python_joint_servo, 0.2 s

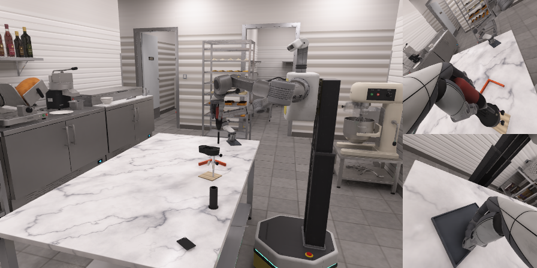R joints 39 44 -39 55 84 -105 -138, 549 -456 766, 0 0 -100, -83 55 0, 0, tips 19 45 122, 20 57 123, 7 48 70, -11 46 62. L joints 23 91 -13 131 108 -57 -14, 488 325 1128, 1 -4 -100, -50 87 -4, 28, tips 15 -31 133, 27 -76 135, 8 -75 135, -11 -72 131. Torso joints 795. Base. Camera 143 1842 1424, 27 -93 -24, -96 -28 0
right.servo_j([0.683, 0.766, -0.674, 0.959, 1.471, -1.835, -2.407])
right.gripper.move(0.000)
right.move_thumb(0.019, 0.045, 0.122)
right.move_index(0.020, 0.057, 0.123)
right.move_middle(0.007, 0.048, 0.070)
right.move_ring(-0.011, 0.046, 0.062)
left.servo_j([0.405, 1.595, -0.227, 2.293, 1.879, -0.996, -0.253])
left.gripper.move(0.028)
left.move_thumb(0.015, -0.031, 0.133)
left.move_index(0.027, -0.076, 0.135)
left.move_middle(0.008, -0.075, 0.135)
left.move_ring(-0.011, -0.072, 0.131)
torso.move(0.795)
base.move(0.000, 0.000, 0.000)

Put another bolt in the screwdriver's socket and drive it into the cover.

right.servo_j([0.654, 0.793, -0.663, 1.090, 1.457, -1.825, -2.288])
right.move_thumb(0.019, 0.049, 0.121)
right.move_index(0.020, 0.054, 0.121)
right.move_ring(-0.011, 0.045, 0.062)
left.servo_j([0.403, 1.599, -0.223, 2.294, 1.883, -0.995, -0.253])
left.gripper.move(0.013)
left.move_thumb(0.020, -0.070, 0.115)
left.move_index(0.022, -0.047, 0.124)
left.move_middle(0.007, -0.064, 0.131)
